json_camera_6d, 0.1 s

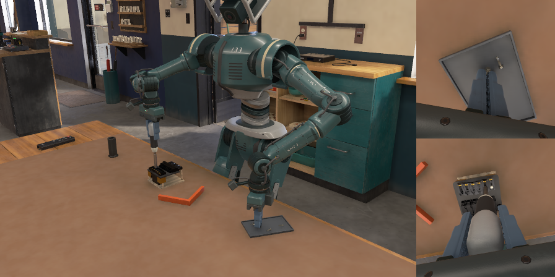R -218 -13 1633, 3 94 33, -65 -23 72, 35. L 162 275 1331, 2 94 33, 37 -32 87, 2. Base. Camera 722, -3 -94 -33
{"right": {"position": [-0.218, -0.013, 1.633], "rotation": [-0.759, 0.234, -0.607, -0.650, -0.234, 0.723], "gripper": 0.035}, "left": {"position": [0.162, 0.275, 1.331], "rotation": [-0.929, -0.104, 0.354, 0.369, -0.315, 0.874], "gripper": 0.002}, "base": [0.000, 0.000, 0.000]}

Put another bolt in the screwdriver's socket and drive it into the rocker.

{"right": {"position": [-0.218, -0.019, 1.631], "rotation": [-0.759, 0.231, -0.608, -0.650, -0.231, 0.724], "gripper": 0.000}, "left": {"position": [0.154, 0.260, 1.333], "rotation": [-0.919, -0.134, 0.371, 0.394, -0.342, 0.853], "gripper": 0.000}, "base": [0.000, 0.000, 0.000]}
